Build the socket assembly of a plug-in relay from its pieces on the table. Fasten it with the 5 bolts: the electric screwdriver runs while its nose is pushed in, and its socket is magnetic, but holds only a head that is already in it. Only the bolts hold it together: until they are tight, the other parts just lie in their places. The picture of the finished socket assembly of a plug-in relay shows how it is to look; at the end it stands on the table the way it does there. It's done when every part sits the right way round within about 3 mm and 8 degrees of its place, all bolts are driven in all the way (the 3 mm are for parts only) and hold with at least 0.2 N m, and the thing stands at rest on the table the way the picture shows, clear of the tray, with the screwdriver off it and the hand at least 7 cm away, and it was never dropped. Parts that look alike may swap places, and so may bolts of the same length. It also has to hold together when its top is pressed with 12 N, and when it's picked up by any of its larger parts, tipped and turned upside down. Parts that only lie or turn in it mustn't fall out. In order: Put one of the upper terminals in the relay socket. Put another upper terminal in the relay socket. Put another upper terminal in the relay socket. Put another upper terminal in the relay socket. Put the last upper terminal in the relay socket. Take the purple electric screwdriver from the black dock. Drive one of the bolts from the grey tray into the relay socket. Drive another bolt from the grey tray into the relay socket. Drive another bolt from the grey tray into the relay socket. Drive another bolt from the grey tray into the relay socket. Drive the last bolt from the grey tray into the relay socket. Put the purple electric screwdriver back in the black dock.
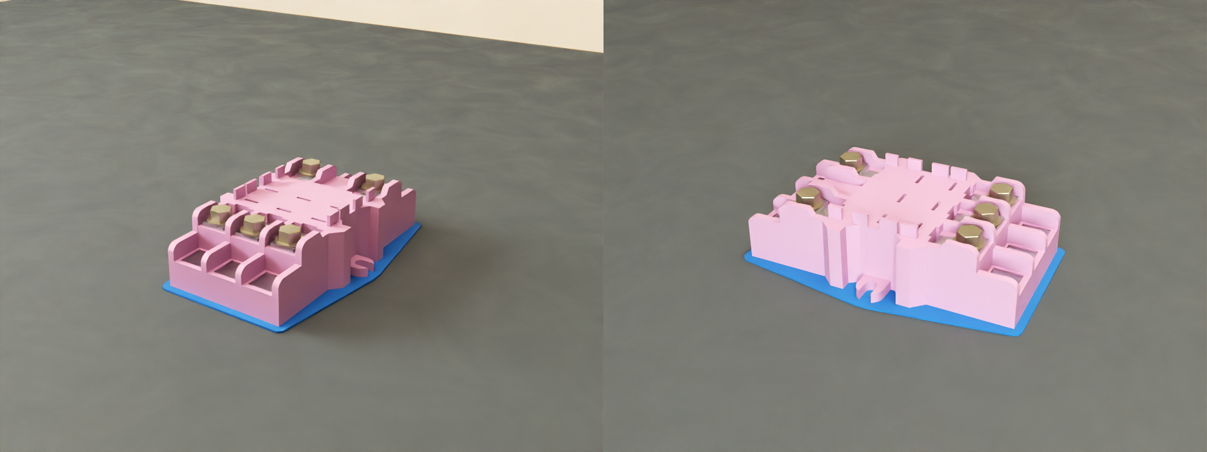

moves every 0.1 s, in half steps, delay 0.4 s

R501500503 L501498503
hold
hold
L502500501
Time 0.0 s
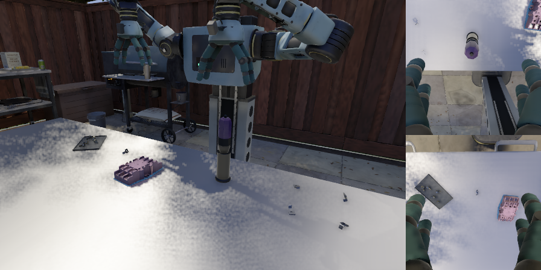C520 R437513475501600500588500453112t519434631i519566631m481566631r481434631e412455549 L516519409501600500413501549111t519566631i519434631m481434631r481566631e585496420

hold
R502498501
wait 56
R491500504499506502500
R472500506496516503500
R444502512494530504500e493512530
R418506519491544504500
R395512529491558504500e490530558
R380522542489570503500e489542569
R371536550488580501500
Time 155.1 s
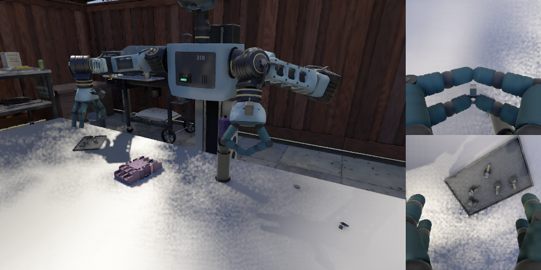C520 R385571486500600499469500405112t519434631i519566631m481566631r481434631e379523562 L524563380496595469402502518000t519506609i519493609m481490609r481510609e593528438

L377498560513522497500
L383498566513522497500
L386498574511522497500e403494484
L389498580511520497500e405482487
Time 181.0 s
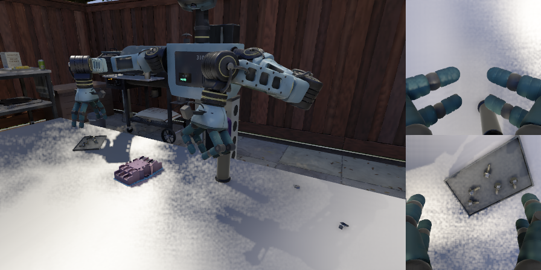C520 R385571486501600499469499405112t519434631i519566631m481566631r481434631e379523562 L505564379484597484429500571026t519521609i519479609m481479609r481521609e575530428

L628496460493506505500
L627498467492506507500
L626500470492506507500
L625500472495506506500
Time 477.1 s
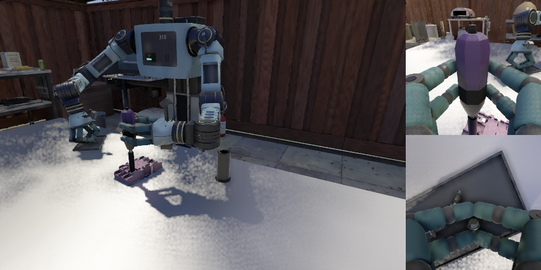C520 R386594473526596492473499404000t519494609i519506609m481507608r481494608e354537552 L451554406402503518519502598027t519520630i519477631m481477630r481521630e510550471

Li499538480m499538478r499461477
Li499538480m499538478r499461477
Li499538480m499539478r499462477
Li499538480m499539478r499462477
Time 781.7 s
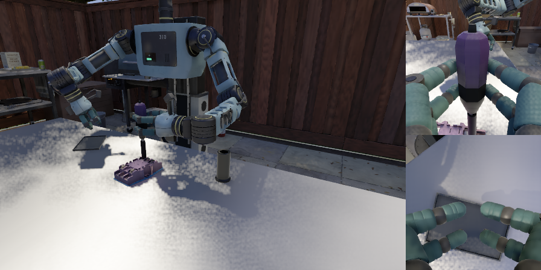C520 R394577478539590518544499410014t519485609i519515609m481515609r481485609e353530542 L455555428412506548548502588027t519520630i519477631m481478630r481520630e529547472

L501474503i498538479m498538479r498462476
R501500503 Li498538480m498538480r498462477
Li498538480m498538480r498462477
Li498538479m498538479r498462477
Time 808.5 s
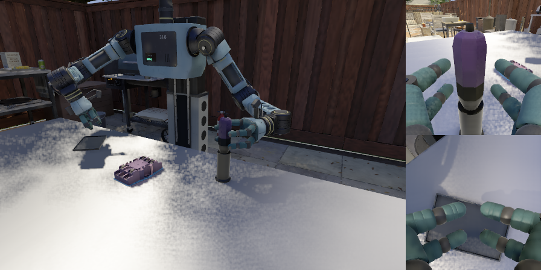C520 R394577478539590518544499410014t519485609i519515609m481515609r481485609e353530542 L518561411415506448448502585051t519533631i519465631m481465631r481531631e547552513

L501498503
L508496506
L517494511
L531490518
L543486526
L551484533
L548486534
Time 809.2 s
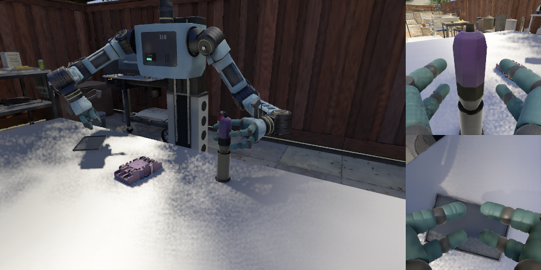C520 R394577478539590518544499410014t519485609i519515609m481515609r481485609e353530542 L518560411415506448448502585062t519539631i519460631m481460631r481539631e547552513

L538488526
L527492518
L513494509
hold
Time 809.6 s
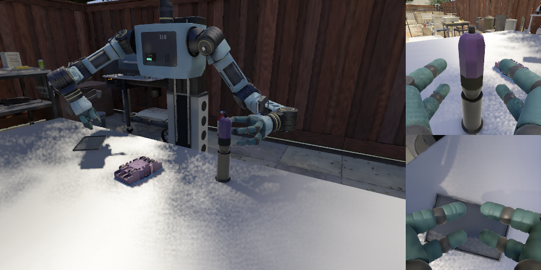C520 R394577478539590518544499410014t519485609i519515609m481515609r481485609e353530542 L525559415415506448448502585062t519539631i519460631m481460631r481539631e549550516

hold
hold
hold
hold
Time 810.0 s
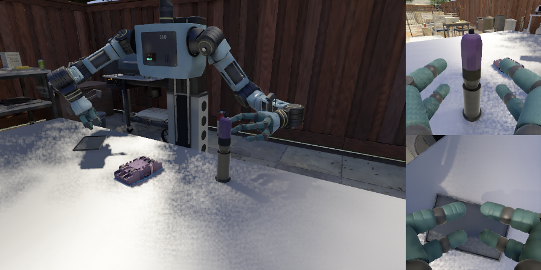C520 R394577478539590518544499410014t519485609i519515609m481515609r481485609e353530542 L531557418415506448448502585062t519539631i519460631m481460631r481539631e551549517

hold
hold
hold
hold
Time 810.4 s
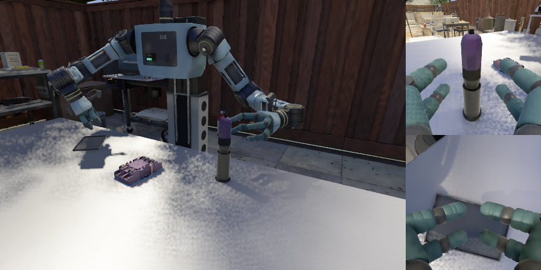C520 R394577478539590518544499410014t519485609i519515609m481515609r481485609e353530542 L531557418415506448448502585062t519539631i519460631m481460631r481539631e551549517

hold
hold
hold
hold
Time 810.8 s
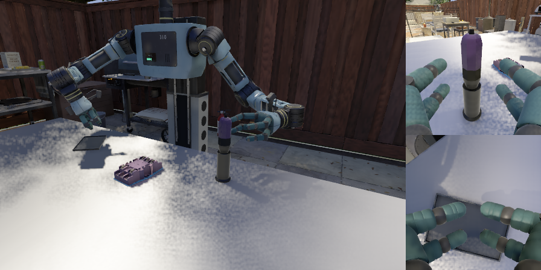C520 R394577478539590518544499410014t519485609i519515609m481515609r481485609e353530542 L531557418415506448448502585062t519539631i519460631m481460631r481539631e551549517

done
